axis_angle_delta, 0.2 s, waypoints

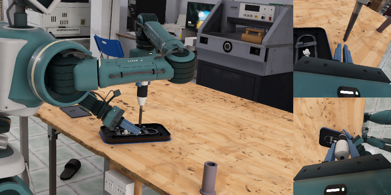R 422 -122 249, 0 1 -100, -99 -11 -1, 37. L 416 -109 62, 58 -69 -44, -77 -64 0, 7. Base. Camera -485 -1133 592, 65 71 -28, 75 -66 6

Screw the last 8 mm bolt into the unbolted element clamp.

right position: 0.0 0.0 0.1; gripper: 0.0
left position: -0.4 0.6 0.3; rotation: -0.18 0.94 0.30 0.8; gripper: 1.1
base: 0.0 0.0 0.0
